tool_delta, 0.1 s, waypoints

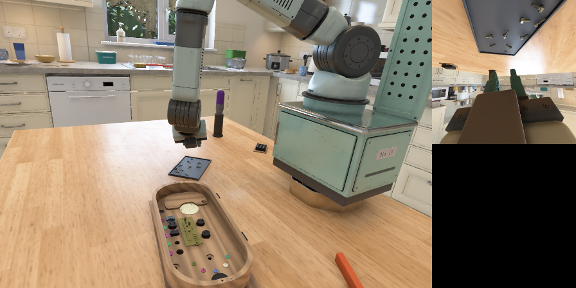R -56 297 804, 4 64 77, -99 16 -7, 28. Camera 370, 2 35 94, 100 -7 0

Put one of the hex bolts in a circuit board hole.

R499501508513483523500
